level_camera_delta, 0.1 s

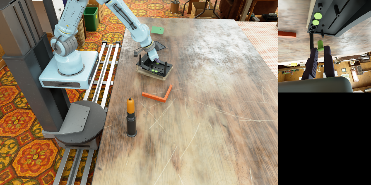R 104 628 938, 50 86 9, -14 -2 99, 15. Base. Camera 1508, 0 69 72, 100 0 0

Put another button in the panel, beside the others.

R509530488501500495495
